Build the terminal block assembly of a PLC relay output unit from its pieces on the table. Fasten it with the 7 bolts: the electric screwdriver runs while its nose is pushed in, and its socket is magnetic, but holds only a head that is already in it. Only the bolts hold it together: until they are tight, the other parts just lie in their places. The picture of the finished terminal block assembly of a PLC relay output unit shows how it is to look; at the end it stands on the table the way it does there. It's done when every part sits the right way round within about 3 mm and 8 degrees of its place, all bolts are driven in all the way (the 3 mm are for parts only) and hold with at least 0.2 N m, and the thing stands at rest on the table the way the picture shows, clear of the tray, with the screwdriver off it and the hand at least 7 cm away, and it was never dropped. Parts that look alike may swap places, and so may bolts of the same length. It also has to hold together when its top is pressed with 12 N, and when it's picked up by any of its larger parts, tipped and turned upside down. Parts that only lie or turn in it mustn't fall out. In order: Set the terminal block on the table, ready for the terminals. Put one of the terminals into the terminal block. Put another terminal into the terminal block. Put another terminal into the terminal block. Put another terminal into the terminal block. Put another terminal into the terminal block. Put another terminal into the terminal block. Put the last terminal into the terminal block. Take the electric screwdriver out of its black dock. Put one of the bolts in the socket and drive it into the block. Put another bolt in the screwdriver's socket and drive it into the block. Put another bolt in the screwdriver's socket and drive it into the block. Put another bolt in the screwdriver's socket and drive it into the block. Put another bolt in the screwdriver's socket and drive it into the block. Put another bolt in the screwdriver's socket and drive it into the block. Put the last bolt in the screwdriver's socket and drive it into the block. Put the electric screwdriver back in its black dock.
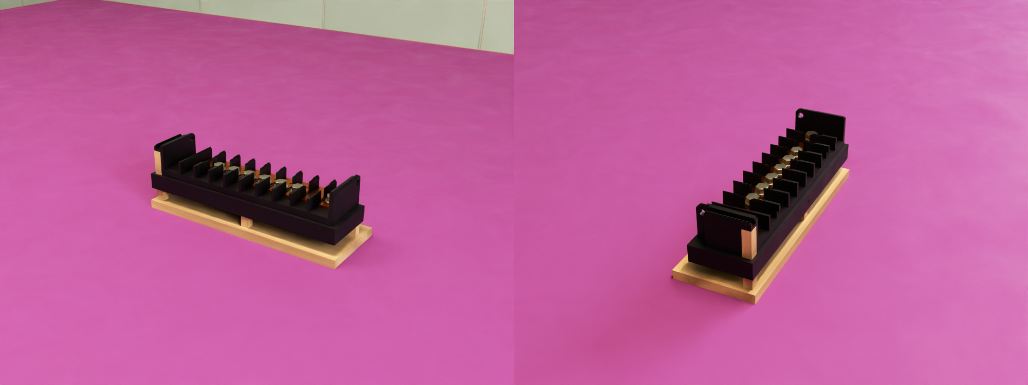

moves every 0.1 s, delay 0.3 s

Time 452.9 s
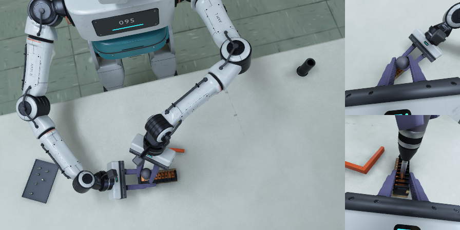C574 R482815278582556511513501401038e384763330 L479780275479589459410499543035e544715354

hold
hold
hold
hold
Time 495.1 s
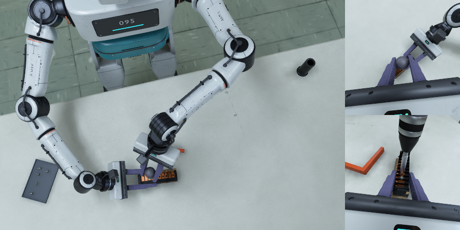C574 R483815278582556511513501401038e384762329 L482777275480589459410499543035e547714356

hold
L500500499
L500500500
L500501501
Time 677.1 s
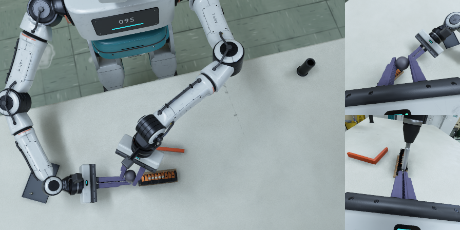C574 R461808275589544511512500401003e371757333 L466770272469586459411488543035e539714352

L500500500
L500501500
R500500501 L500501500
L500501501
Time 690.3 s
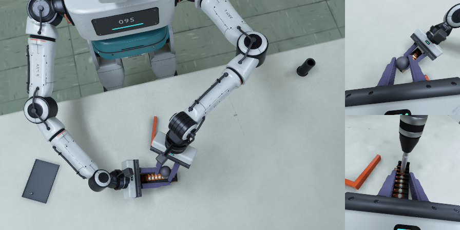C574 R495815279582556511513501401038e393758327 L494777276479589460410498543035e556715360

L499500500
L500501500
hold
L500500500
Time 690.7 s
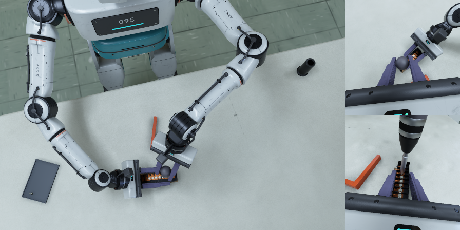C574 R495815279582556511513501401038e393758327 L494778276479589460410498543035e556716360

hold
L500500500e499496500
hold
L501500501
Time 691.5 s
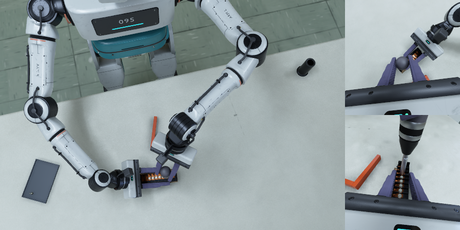C574 R495815279582556511513501401038e393758327 L495779277479589460410498543035e556715360

hold
L501500499
hold
L500500500
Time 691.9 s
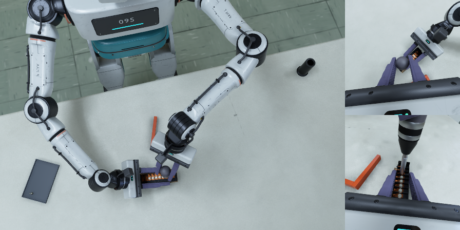C574 R495815279582556511513501401038e393758327 L494779277480589460410499543035e556715360

hold
hold
hold
hold
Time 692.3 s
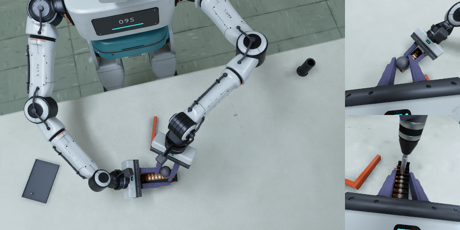C574 R495815279582556511513501401038e393758327 L494779276480589460410499543035e556715360

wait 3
L500501500
L500502500
L500503500
L500504500
L500505500
L500505500
L500506500
hold
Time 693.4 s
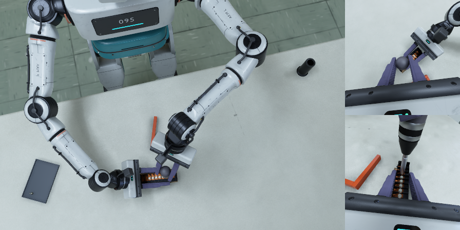C574 R495815279582556511513501401038e393758327 L494779277480589460410499543035e556715360

L500505501
hold
L500506501
hold
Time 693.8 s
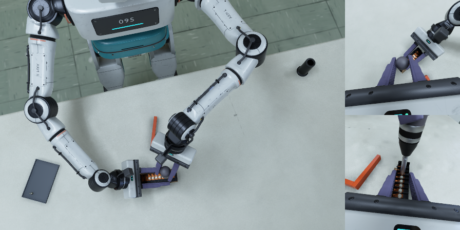C574 R495815279582556511513501401038e393758327 L494780276480589459410499543035e556715360

hold
hold
hold
hold
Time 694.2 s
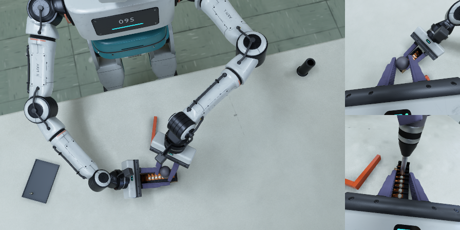C574 R495815279582556511513501401038e393758327 L494780277480589459410499543035e556715360

hold
hold
hold
hold
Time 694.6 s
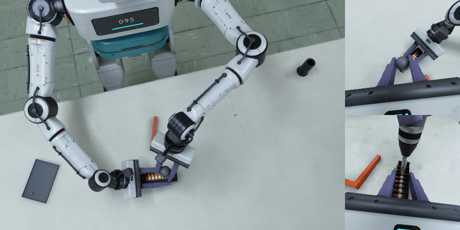C574 R495815279582556511513501401038e393758327 L494780277480589459410499543035e556716360

hold
hold
hold
hold
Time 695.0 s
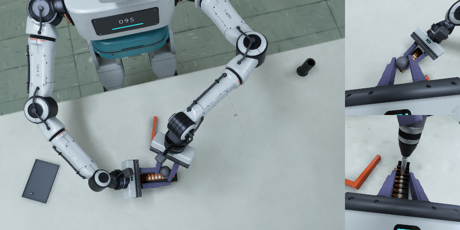C574 R495815279582556511513501401038e393758327 L494780277480589459410499543035e556716360

hold
hold
hold
hold
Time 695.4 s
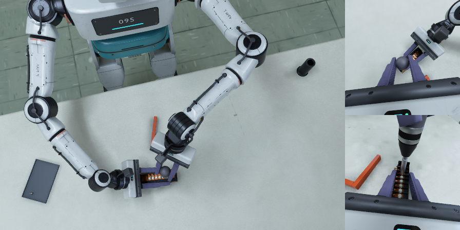C574 R495815279582556511513501401038e393758327 L494780277480589459410499543035e556716360

hold
hold
hold
hold
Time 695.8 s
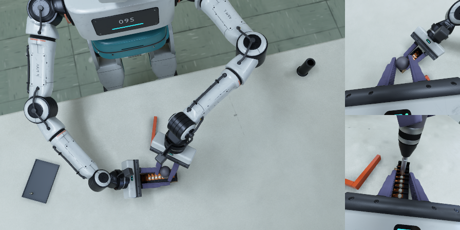C574 R495815279582556511513501401038e393758327 L494780277480589459410499543035e556716360

hold
L501504500
hold
hold
L500505501
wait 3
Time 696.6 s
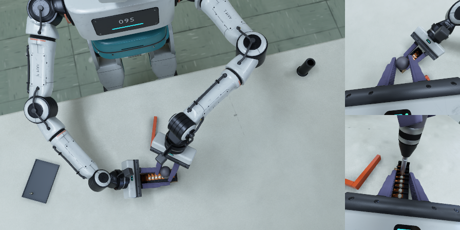C574 R495815279582556511513501401038e393758327 L494780276480589459410499543035e556716360

hold
hold
hold
hold
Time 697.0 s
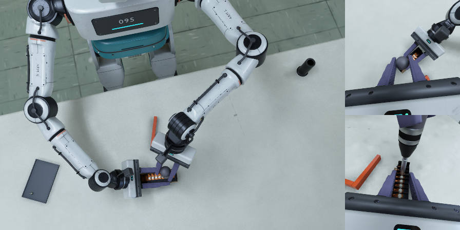C574 R495815279582556511513501401038e393758327 L494780277480589459410499543035e556716360

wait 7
R500501500 L501503501
R500502500 L501502500
L501500500
R500503500 L501498500
L501495500
L500491500
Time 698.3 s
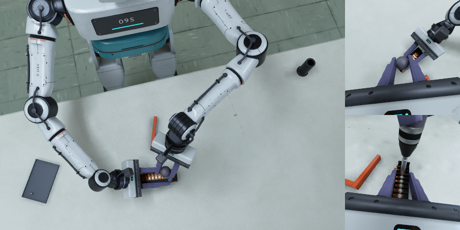C574 R495815279582556511513501401038e393758327 L494780276479589459410499543035e556716360

L499485500
L499485500500500500500
R500502500 L500489500
L501493500
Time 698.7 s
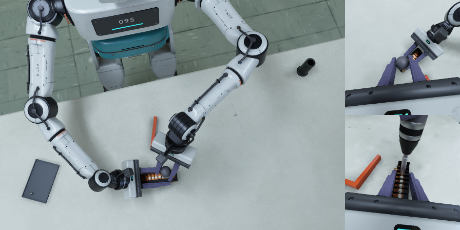C574 R495815280582556511513501401038e393758327 L494776277479589460410499543035e556715360

L500496500
R500501500
hold
hold
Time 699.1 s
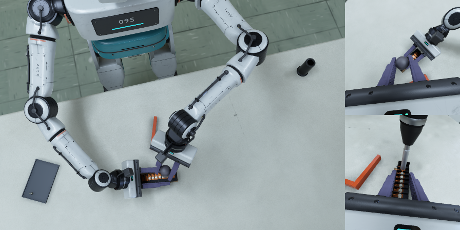C574 R495815280582556511513501401038e393758327 L494774277479589460410499543035e556713360

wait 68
R500501500500500500516
hold
hold
hold
hold
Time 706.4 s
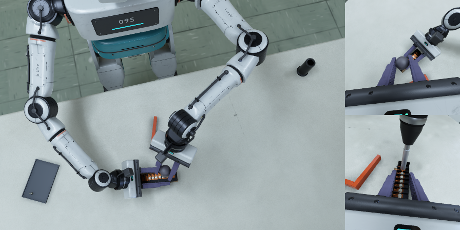C574 R495815280582556511513501401054e393758327 L494774277479589460410499543035e556713360

R498497500
R496494500
R491488498
R486482498500500500460
R481478497499500501460 L499497500
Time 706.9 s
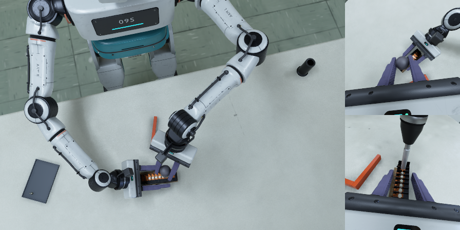C574 R495814280582556511513501401054e392757327 L494774276479589460410499543035e556713360

R476478497499500502460 L498495500
R469482496499500504460e476481499 L493492499
R462487495499499507480 L486490498
R456492494498498510500 L479491498
